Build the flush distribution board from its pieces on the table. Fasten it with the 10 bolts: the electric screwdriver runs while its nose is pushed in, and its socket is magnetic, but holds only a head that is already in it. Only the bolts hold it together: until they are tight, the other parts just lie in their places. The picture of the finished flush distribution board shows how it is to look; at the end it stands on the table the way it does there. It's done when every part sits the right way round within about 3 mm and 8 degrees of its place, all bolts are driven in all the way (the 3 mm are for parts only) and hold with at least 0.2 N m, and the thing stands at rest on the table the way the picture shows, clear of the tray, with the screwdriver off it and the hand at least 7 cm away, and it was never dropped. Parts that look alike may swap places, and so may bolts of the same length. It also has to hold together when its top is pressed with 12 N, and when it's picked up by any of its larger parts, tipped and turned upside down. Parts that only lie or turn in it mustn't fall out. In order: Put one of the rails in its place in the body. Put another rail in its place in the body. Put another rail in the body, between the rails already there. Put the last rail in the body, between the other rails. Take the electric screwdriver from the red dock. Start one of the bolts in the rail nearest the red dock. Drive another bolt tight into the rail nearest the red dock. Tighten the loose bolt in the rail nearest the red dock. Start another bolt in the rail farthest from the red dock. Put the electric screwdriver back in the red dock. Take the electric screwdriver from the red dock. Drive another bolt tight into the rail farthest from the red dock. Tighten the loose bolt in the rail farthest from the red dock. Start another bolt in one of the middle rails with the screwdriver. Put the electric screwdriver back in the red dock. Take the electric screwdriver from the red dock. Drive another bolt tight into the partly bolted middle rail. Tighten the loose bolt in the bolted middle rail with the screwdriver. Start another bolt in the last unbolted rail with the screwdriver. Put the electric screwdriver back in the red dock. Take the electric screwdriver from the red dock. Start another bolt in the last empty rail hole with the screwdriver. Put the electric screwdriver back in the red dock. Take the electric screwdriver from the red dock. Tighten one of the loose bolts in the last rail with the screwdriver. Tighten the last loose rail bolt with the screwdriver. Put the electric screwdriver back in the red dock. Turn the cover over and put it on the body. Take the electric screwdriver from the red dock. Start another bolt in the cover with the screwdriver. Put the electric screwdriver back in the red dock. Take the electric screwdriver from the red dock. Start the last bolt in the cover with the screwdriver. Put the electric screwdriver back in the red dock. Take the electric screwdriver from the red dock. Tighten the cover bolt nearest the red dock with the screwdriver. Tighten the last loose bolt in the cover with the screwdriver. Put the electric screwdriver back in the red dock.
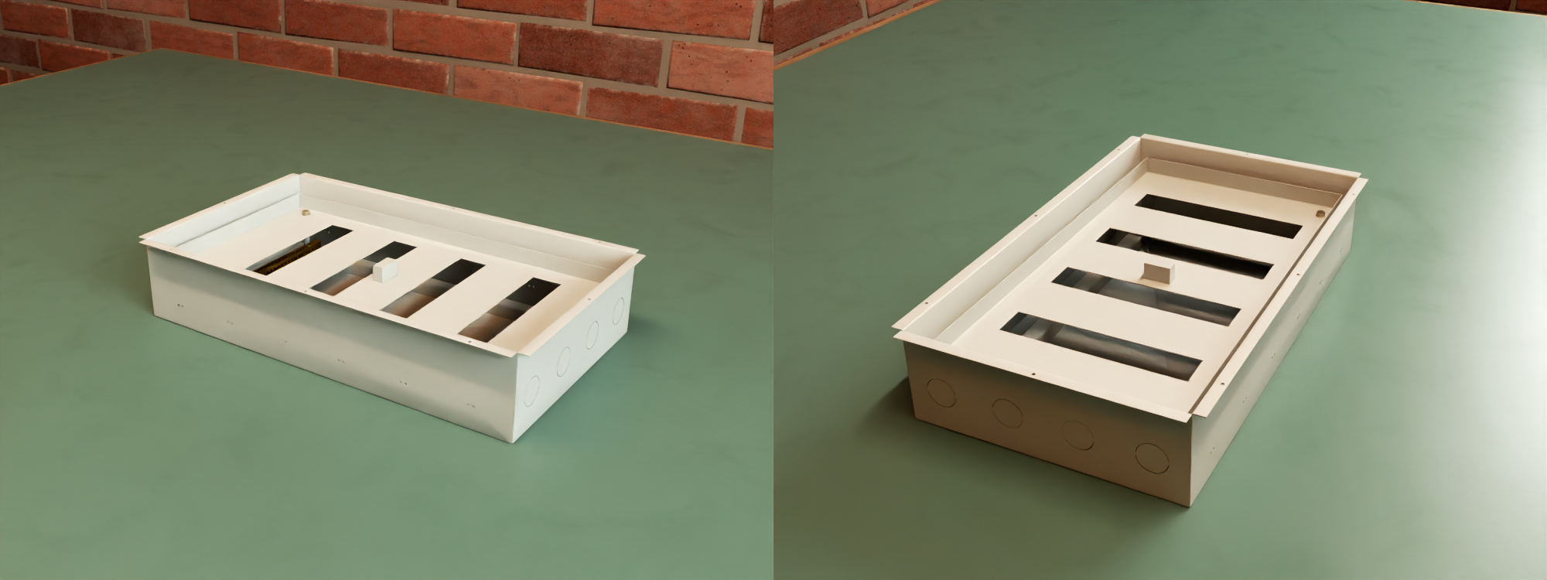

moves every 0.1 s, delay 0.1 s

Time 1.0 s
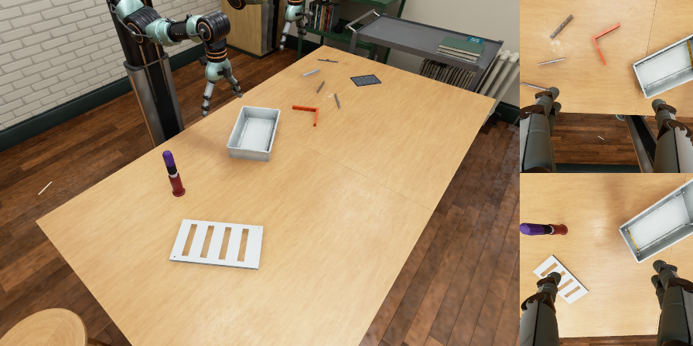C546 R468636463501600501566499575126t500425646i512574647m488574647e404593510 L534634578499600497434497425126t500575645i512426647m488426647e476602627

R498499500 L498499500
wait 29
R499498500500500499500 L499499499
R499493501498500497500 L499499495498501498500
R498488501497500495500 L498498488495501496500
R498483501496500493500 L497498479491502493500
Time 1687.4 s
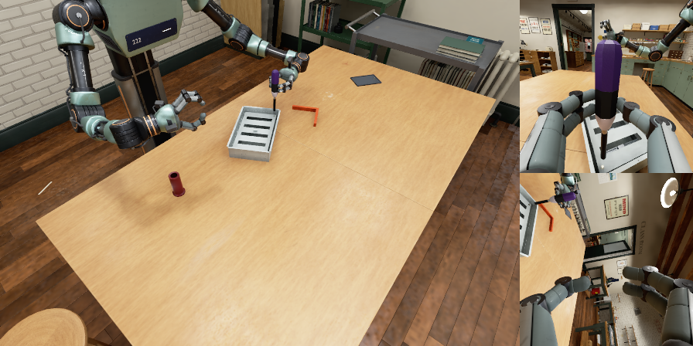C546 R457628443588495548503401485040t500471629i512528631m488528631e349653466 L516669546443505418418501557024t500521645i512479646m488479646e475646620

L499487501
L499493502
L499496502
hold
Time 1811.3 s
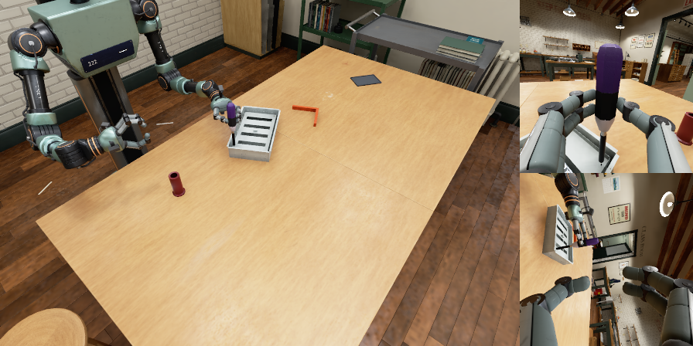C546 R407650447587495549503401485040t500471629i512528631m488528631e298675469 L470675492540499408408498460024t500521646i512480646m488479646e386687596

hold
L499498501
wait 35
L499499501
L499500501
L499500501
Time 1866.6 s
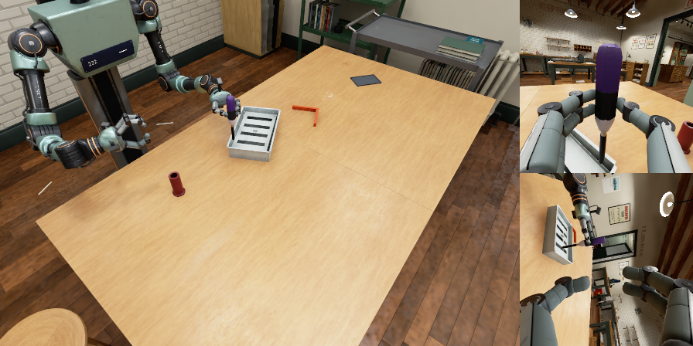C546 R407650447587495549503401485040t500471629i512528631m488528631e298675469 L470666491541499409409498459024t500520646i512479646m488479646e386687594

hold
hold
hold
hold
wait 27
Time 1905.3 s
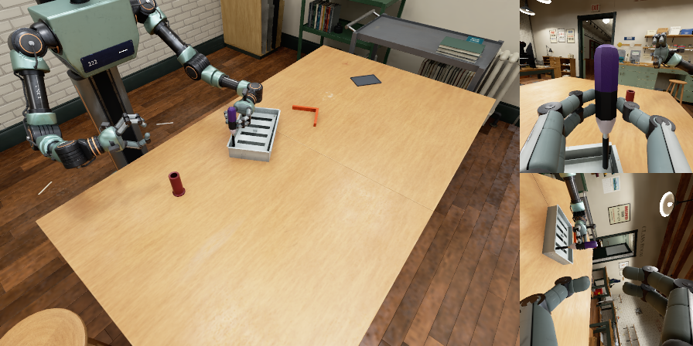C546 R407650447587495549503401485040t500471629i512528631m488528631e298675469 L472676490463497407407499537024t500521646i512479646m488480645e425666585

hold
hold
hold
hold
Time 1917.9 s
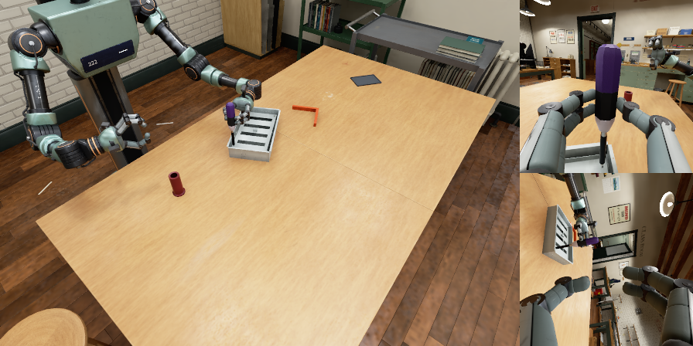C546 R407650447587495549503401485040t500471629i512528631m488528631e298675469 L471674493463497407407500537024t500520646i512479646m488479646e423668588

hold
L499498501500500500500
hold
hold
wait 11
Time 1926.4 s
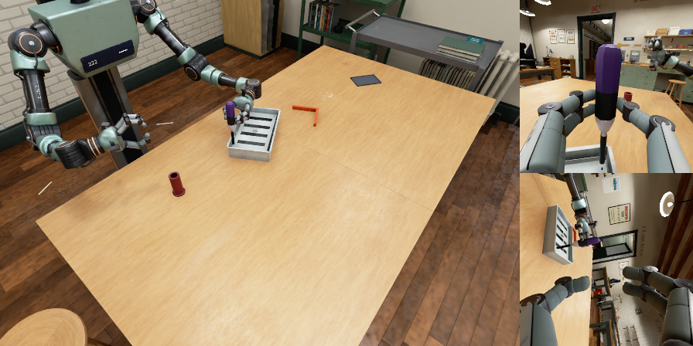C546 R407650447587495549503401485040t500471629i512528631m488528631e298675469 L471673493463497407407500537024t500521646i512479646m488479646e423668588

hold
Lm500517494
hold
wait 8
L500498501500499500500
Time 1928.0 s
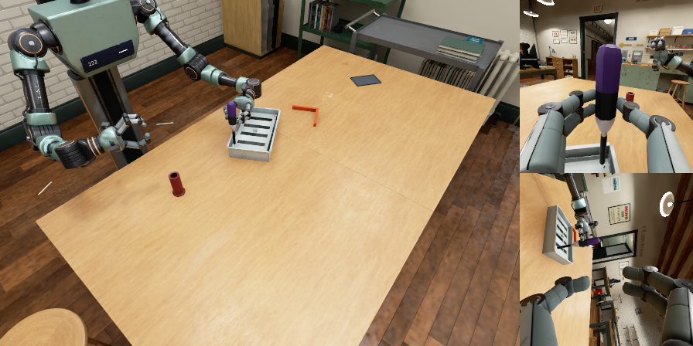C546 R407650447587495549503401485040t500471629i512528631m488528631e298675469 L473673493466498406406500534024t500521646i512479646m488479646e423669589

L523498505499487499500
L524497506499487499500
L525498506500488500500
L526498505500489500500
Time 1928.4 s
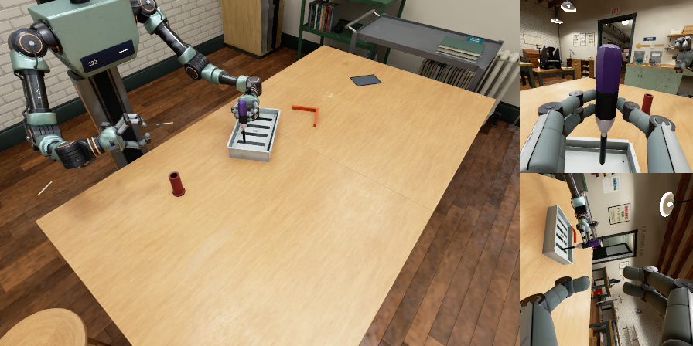C546 R407650447587495549503401485040t500471629i512528631m488528631e298675469 L483673495483497401401500517024t500521646i512479646m488479646e423669593

L525498505500489500500
L523499505500490500500
L520501504500491500500
L515504503500493500500
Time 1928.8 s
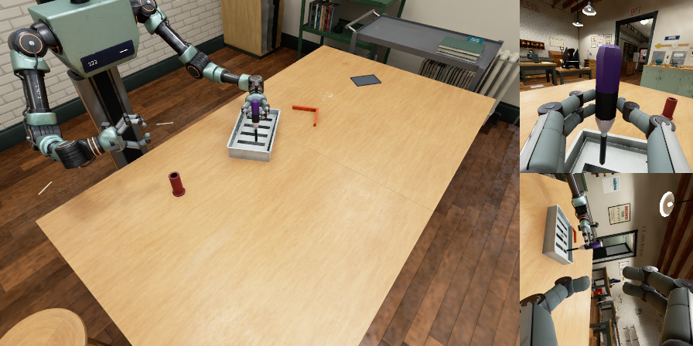C546 R407650447587495549503401485040t500471629i512528631m488528631e298675469 L495673497499498400400500501024t500521646i512479646m488479646e425668594

L508506501
L503508501
L500507501499499500500
L499506501i500519493
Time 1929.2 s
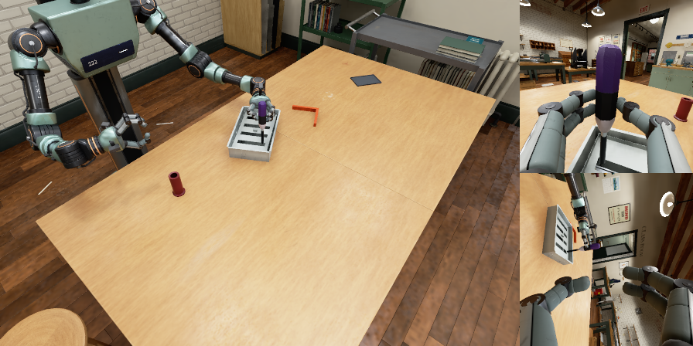C546 R407650447587495549503401485040t500471629i512528631m488528631e298675469 L500676497505498400400500495024t500521646i512479646m488479646e426667592

L499504500
L498500500
L498499501
hold
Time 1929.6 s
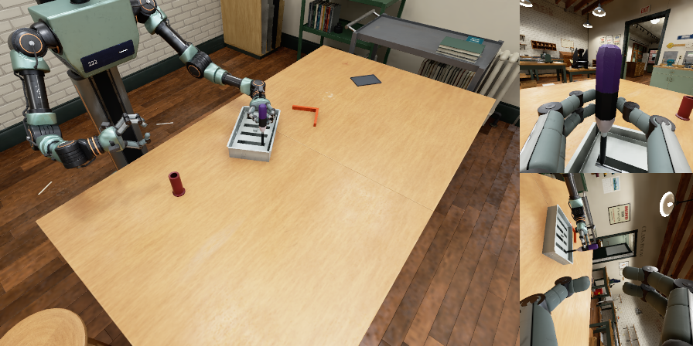C546 R407650447587495549503401485040t500471629i512528631m488528631e298675469 L500679497506497400400500494024t500521646i512479646m488479646e426667592

hold
hold
hold
hold
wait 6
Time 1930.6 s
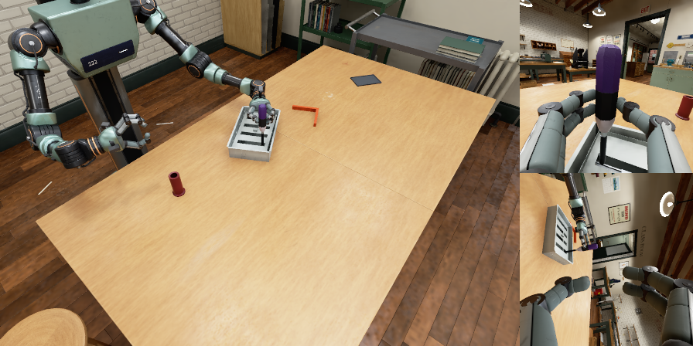C546 R407650447587495549503401485040t500471629i512528631m488528631e298675469 L500679497506497400400500494024t500521646i512479646m488479646e426667592

hold
hold
hold
hold
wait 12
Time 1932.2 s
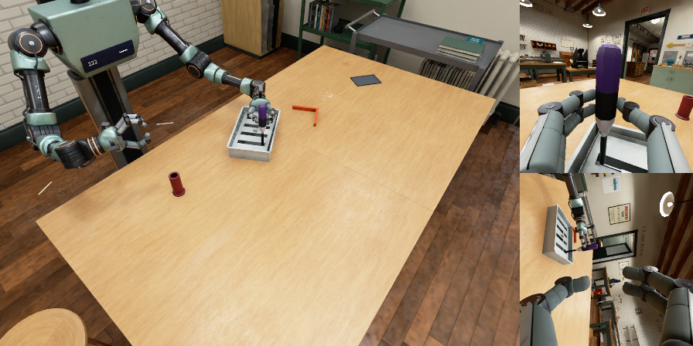C546 R407650447587495549503401485040t500471629i512528631m488528631e298675469 L500679497506497400400500494024t500521646i512479646m488479646e426667592

hold
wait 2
Lm500517493
hold
hold
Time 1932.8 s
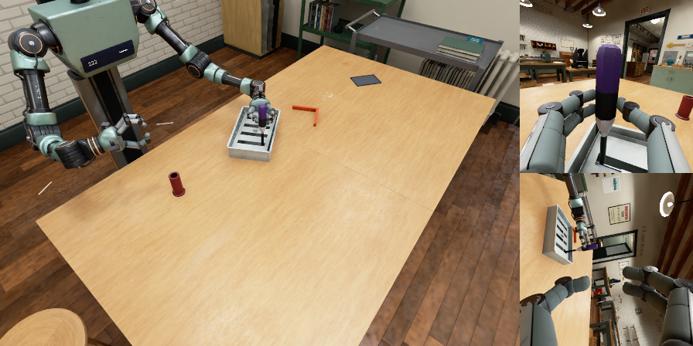C546 R407650447587495549503401485040t500471629i512528631m488528631e298675469 L500679497506497400400500494024t500521646i512479646m488479646e426667592

hold
Lt500477490m500517494
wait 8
L499498500
L500498500
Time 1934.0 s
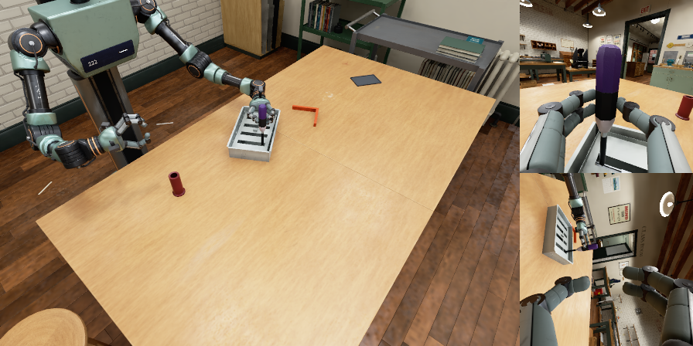C546 R407650447587495549503401485040t500471629i512528631m488528631e298675469 L500679497506497400400500494024t500521646i512479646m488479646e426667592

L501498500
L502498500
L502497500
hold
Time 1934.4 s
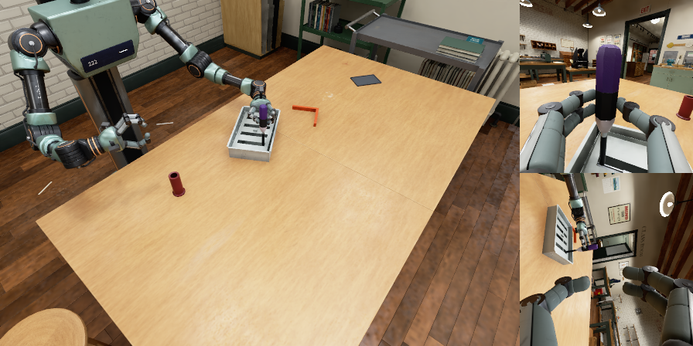C546 R407650447587495549503401485040t500471629i512528631m488528631e298675469 L501679497506497400400500494024t500521646i512479646m488479646e427666591

L500498501
hold
L500498501
L500498500
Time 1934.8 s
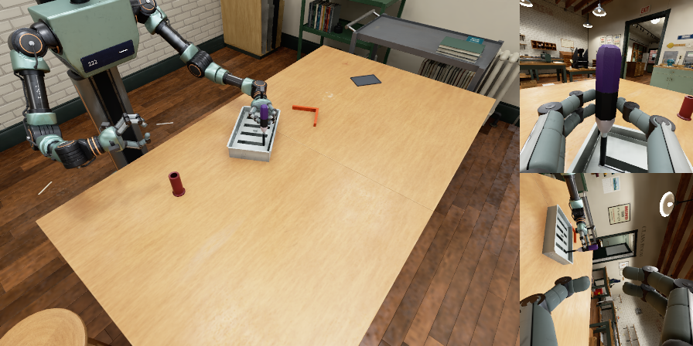C546 R407650447587495549503401485040t500471629i512528631m488528631e298675469 L502679497506497400400500494024t500521646i512479646m488479646e427665590

L500497500
hold
L500497501
hold
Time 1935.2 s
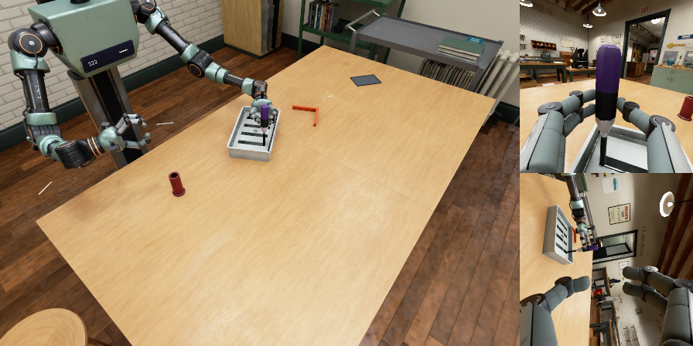C546 R407650447587495549503401485040t500471629i512528631m488528631e298675469 L502679497506497400400500494024t500521646i512479646m488479646e428665590

hold
hold
hold
L499498501500500499500
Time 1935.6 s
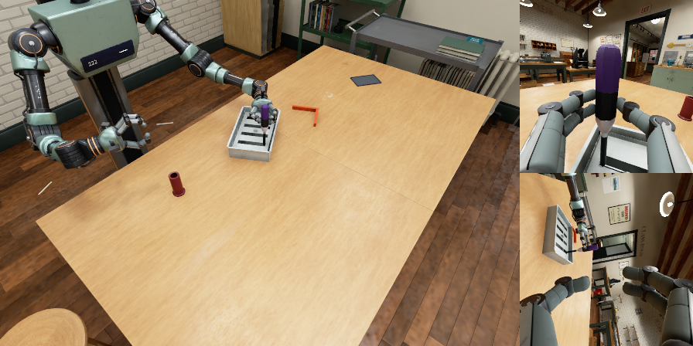C546 R407650447587495549503401485040t500471629i512528631m488528631e298675469 L503679497506497400400500494024t500521646i512479646m488479646e428665590

hold
hold
hold
hold
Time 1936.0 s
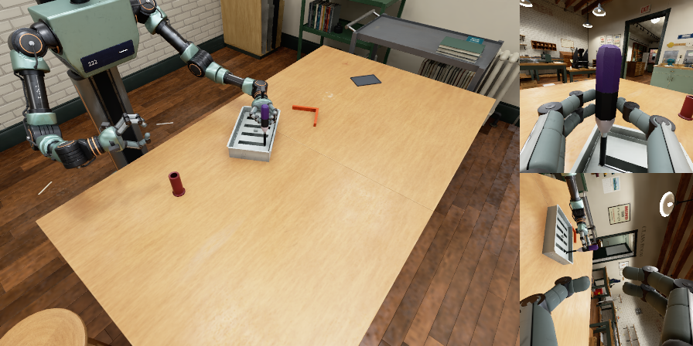C546 R407650447587495549503401485040t500471629i512528631m488528631e298675469 L503679497506497400400500494024t500521646i512479646m488479646e428665590

hold
hold
hold
hold
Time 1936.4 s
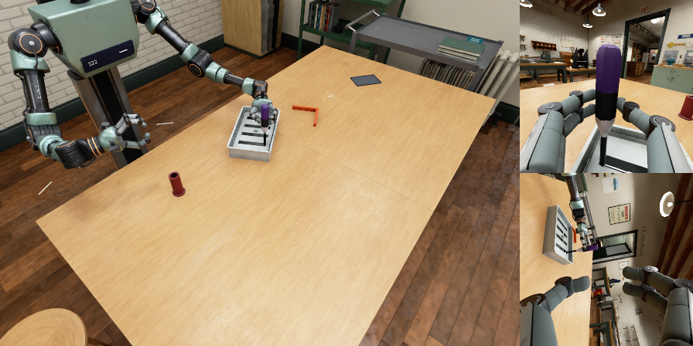C546 R407650447587495549503401485040t500471629i512528631m488528631e298675469 L503679497506497400400500494024t500521646i512479646m488479646e428665590

hold
hold
hold
hold
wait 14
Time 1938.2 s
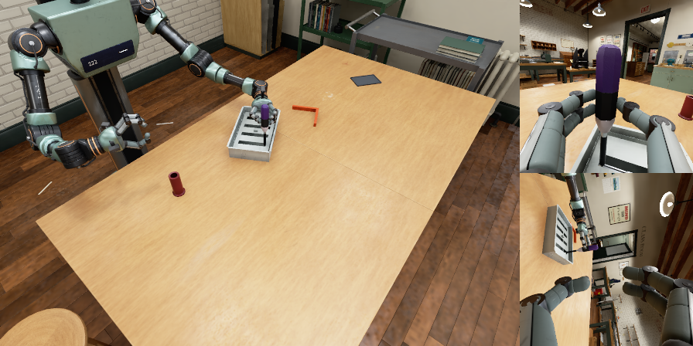C546 R407650447587495549503401485040t500471629i512528631m488528631e298675469 L503679497506497400400500494024t500521646i512479646m488479646e428665590

hold
hold
hold
hold
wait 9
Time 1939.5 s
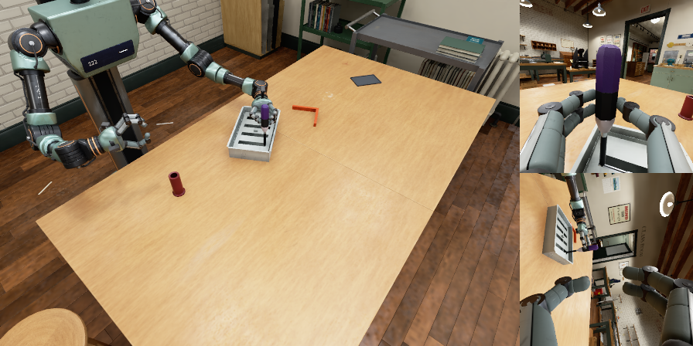C546 R407650447587495549503401485040t500471629i512528631m488528631e298675469 L503679497506497400400500494024t500521646i512479646m488479646e428665590

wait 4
L497498501
L496498501
L496497501
L496494501
L496491501
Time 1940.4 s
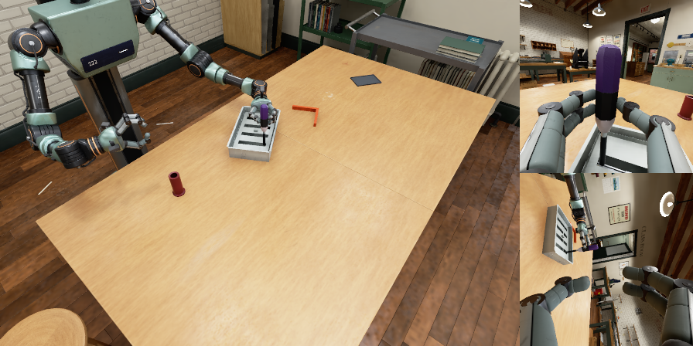C546 R407650447587495549503401485040t500471629i512528631m488528631e298675469 L502679497506497400400500494024t500521646i512479646m488479646e427665591

L496489502
L495487502500501500500
L493487501500502500500
L486490499499504500500
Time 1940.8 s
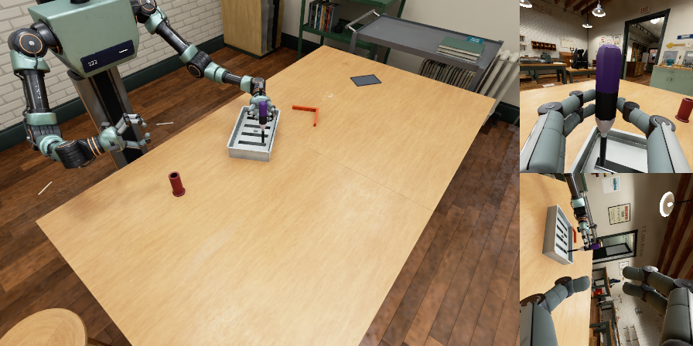C546 R407650447587495549503401485040t500471629i512528631m488528631e298675469 L501675497506497400400500494024t500521646i512479646m488479646e426667593

L480492496499508500500
L476494495499510500500
L475495495499511500500
L475498495499511500500
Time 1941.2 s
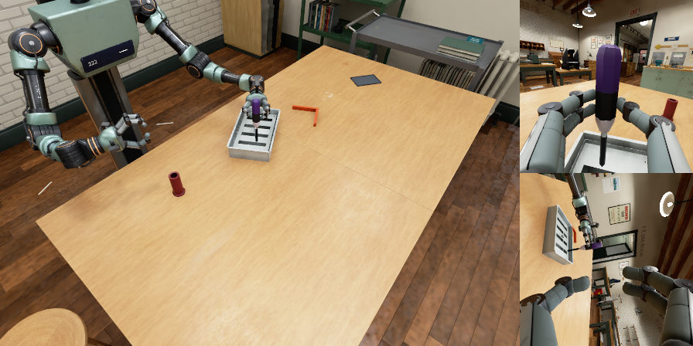C546 R407650447587495549503401485040t500471629i512528631m488528631e298675469 L493672496496497400400500504024t500521646i512479646m488479646e425668593

L477498496499510500500
L477498497500511500500
L477498497500511500500
L478498496500510500500
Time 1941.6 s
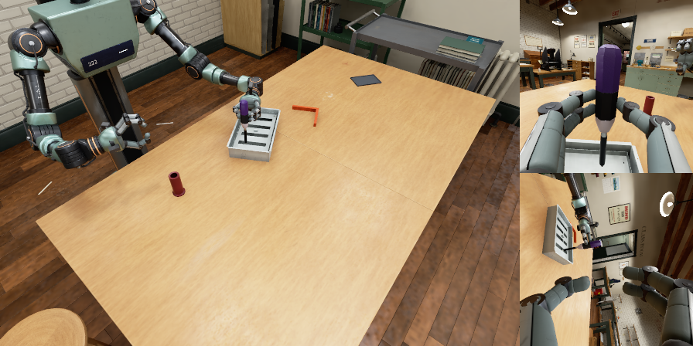C546 R407650447587495549503401485040t500471629i512528631m488528631e298675469 L482672494479496402402500521024t500521646i512479646m488479646e424668591

L478499496500510500500
L482499497500508500500
L487499498500506500500
L492498500
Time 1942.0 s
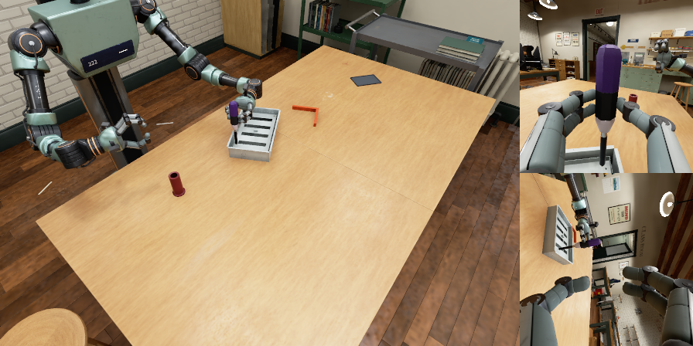C546 R407650447587495549503401485040t500471629i512528631m488528631e298675469 L473672492466496406406500534024t500521646i512479646m488479646e424668588

hold
L499498501
hold
hold
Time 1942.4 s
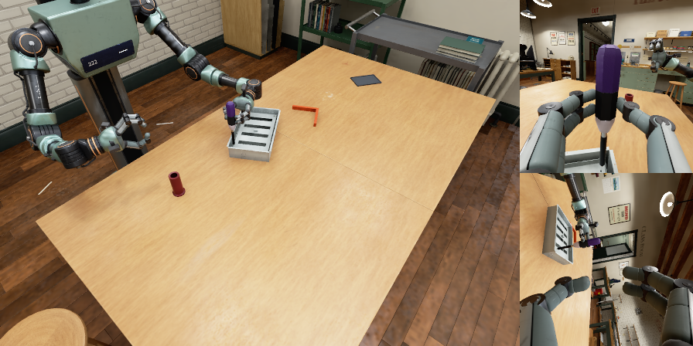C546 R407650447587495549503401485040t500471629i512528631m488528631e298675469 L471672492463496407407500537024t500521646i512479646m488479646e424668587

hold
hold
hold
hold
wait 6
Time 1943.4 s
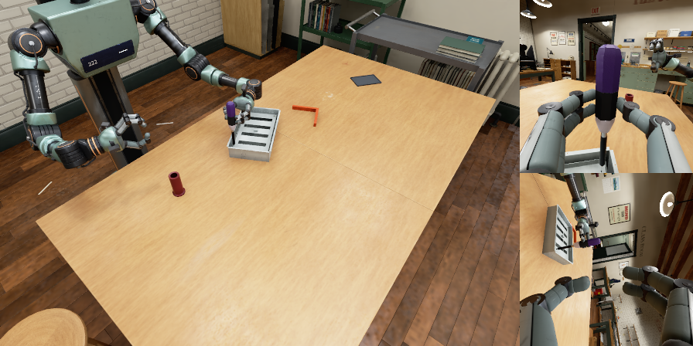C546 R407650447587495549503401485040t500471629i512528631m488528631e298675469 L472672492463496407407500537024t500521646i512479646m488479646e424668587

hold
hold
Lm500516495
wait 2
Lm500517494
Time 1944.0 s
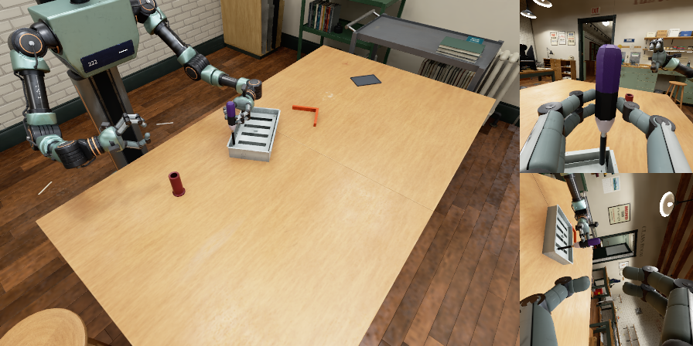C546 R407650447587495549503401485040t500471629i512528631m488528631e298675469 L472672492463496407407500537024t500521646i512479646m488479646e424668587

hold
hold
hold
hold
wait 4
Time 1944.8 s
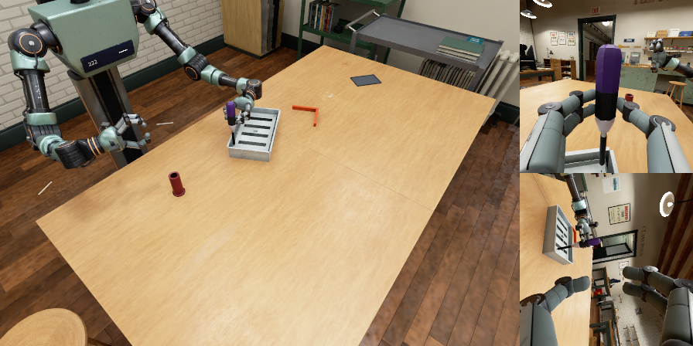C546 R407650447587495549503401485040t500471629i512528631m488528631e298675469 L472672492463496407407500537024t500521646i512479646m488479646e424668587

hold
hold
hold
hold
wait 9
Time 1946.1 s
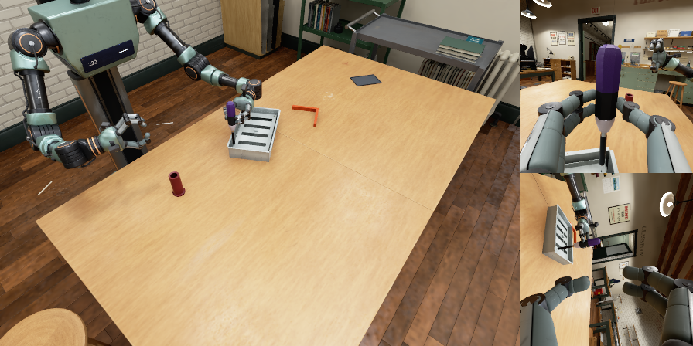C546 R407650447587495549503401485040t500471629i512528631m488528631e298675469 L472672492463496407407500537024t500521646i512479646m488479646e424668587

hold
hold
hold
hold
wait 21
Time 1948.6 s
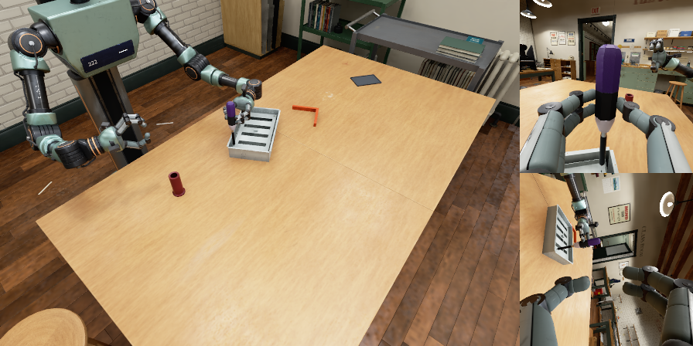C546 R407650447587495549503401485040t500471629i512528631m488528631e298675469 L472672492463496407407500537024t500521646i512479646m488479646e424668587

hold
hold
hold
hold
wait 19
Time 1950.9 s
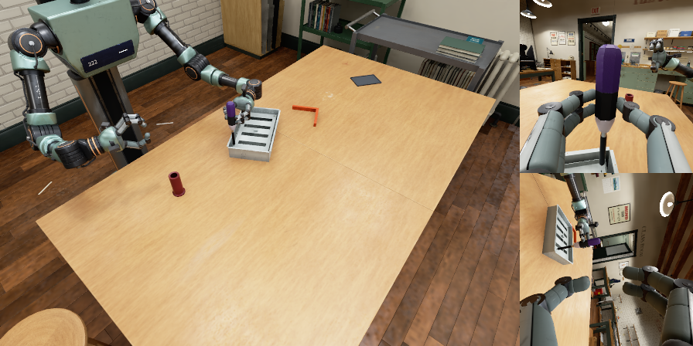C546 R407650447587495549503401485040t500471629i512528631m488528631e298675469 L472672492463496407407500537024t500521646i512479646m488479646e424668587

hold
hold
hold
hold
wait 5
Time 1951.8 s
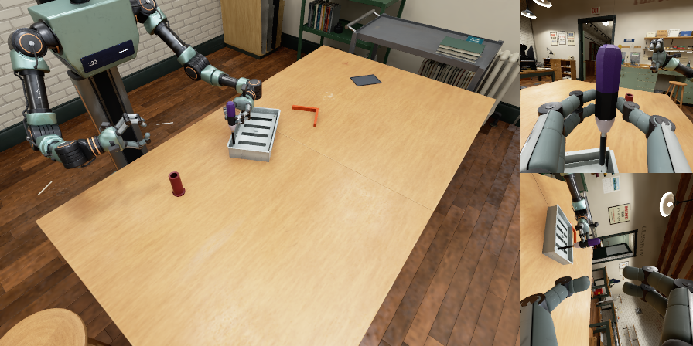C546 R407650447587495549503401485040t500471629i512528631m488528631e298675469 L472672492463496407407500537024t500521646i512479646m488479646e424668587

L499499501
L499501501
L499502501
L499503501
L499503500
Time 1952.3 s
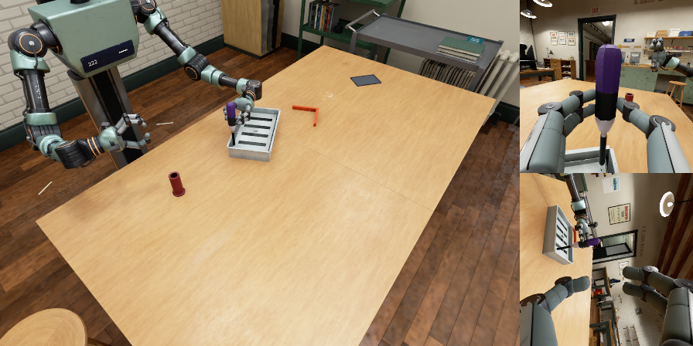C546 R407650447587495549503401485040t500471629i512528631m488528631e298675469 L472673492463496407407500537024t500521646i512479646m488479646e424667587

L499502500
hold
hold
hold
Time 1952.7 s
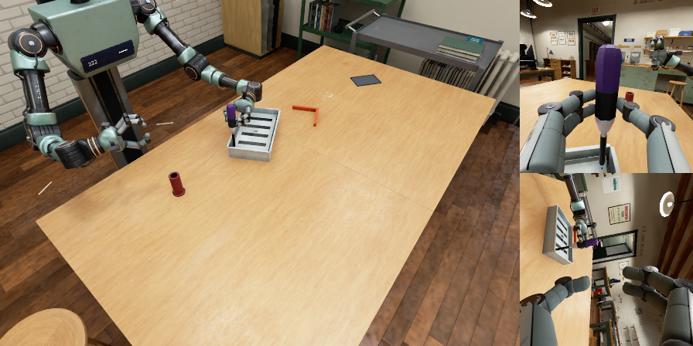C546 R407650447587495549503401485040t500471629i512528631m488528631e298675469 L472675491463496407407500537024t500521646i512479646m488479646e424667586

hold
hold
hold
hold
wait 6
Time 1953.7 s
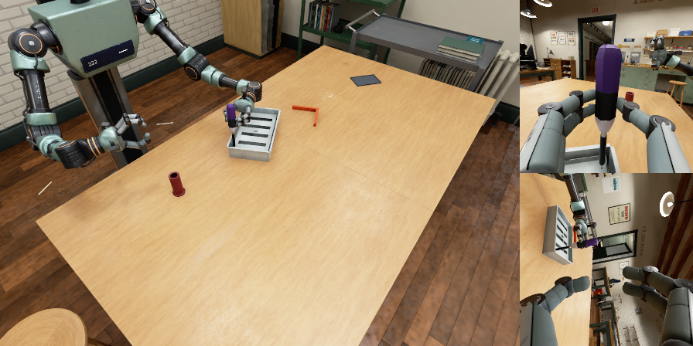C546 R407650447587495549503401485040t500471629i512528631m488528631e298675469 L472675491463496407407500537024t500521646i512479646m488479646e424667586

hold
hold
hold
hold
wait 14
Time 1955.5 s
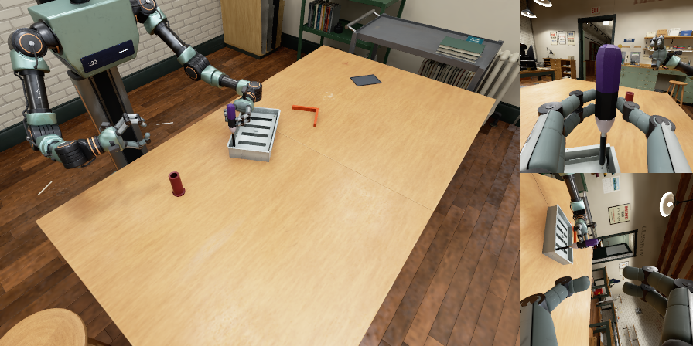C546 R407650447587495549503401485040t500471629i512528631m488528631e298675469 L472675491463496407407500537024t500521646i512479646m488479646e424667586

hold
hold
hold
Li500518493
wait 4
L499500502
L499501503
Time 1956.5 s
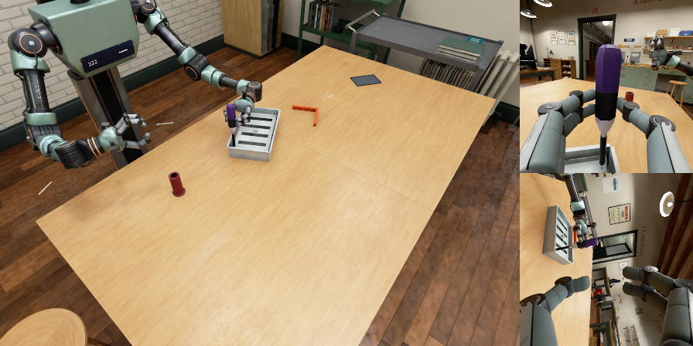C546 R407650447587495549503401485040t500471629i512528631m488528631e298675469 L472675491463496407407500537024t500521646i512479646m488479646e424667586

L499501502
L499501501
L499501501
L499500501
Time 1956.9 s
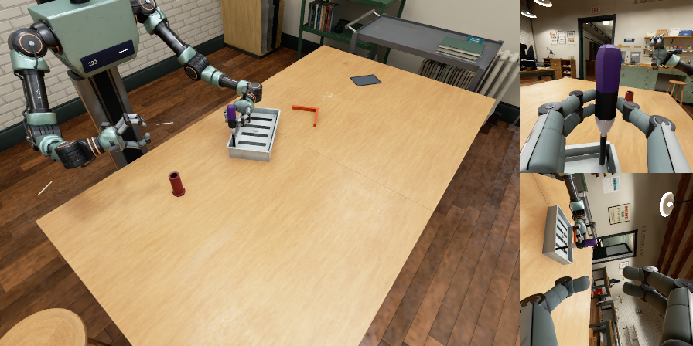C546 R407650447587495549503401485040t500471629i512528631m488528631e298675469 L472676492463496407407500537024t500521646i512479646m488479646e424667587

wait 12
Lt500476489
hold
hold
Lt500477490
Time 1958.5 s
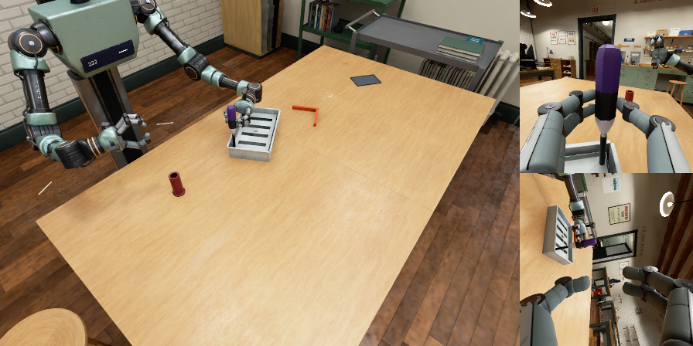C546 R407650447587495549503401485040t500471629i512528631m488528631e298675469 L472677492463496407407500537024t500520645i512479646m488479646e424667586

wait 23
L498498500
hold
hold
hold
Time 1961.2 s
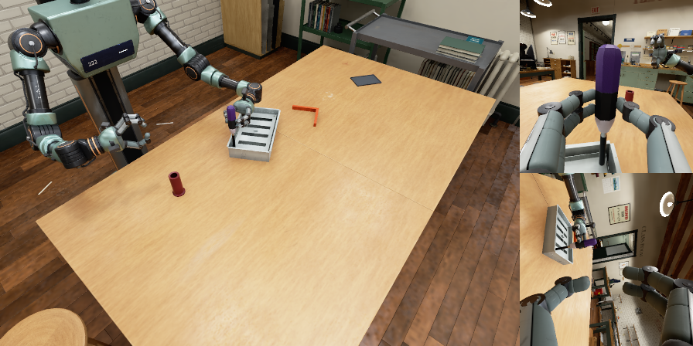C546 R407650447587495549503401485040t500471629i512528631m488528631e298675469 L472677492463496407407500537024t500520645i512479646m488479646e424667586

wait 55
L499499501
L499500501
L499500501
L499500501
hold
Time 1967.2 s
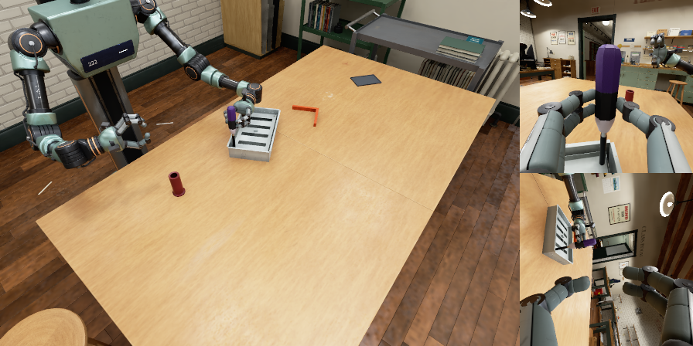C546 R407650447587495549503401485040t500471629i512528631m488528631e298675469 L472677492463496407407500537024t500520645i512479646m488479646e424667586

hold
hold
hold
hold
hold
hold
hold
hold
hold
hold
hold
hold
hold
hold
hold
hold
hold
hold
hold
hold
hold
hold
Lm500518493
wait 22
L499500501
L499501501
L499503501
L499504501
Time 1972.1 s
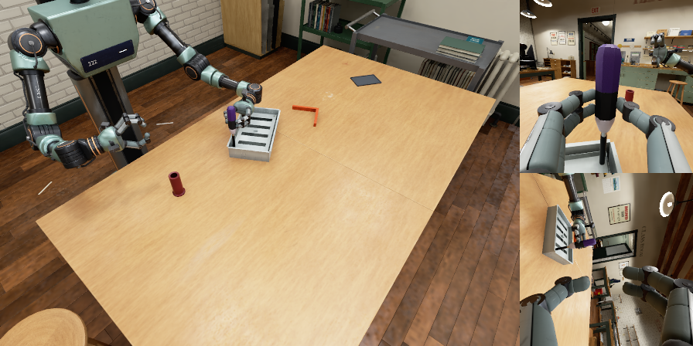C546 R407650447587495549503401485040t500471629i512528631m488528631e298675469 L472678492463496407407500537024t500520645i512479646m488479646e424667586

L499505501
L499505501
hold
hold
